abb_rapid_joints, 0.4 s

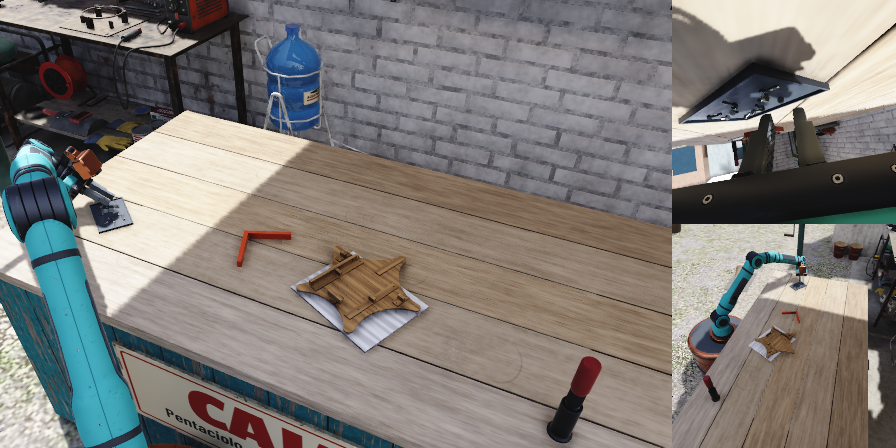R joints -54 38 72 -44 104 128, 673 583 795, 27 -78 -57, 95 32 0, 20. Base. Camera -267 -566 1732, 73 32 -61, 41 -91 2
MoveAbsJ [-53.9,38.3,72.2,-44.2,103.6,128.3], vmax, fine, tool0;
g_MoveTo 20.0;
Set_base [0.0,0.0,0.0];

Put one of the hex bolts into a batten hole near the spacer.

MoveAbsJ [-53.8,38.5,71.9,-43.9,103.6,128.4], vmax, fine, tool0;
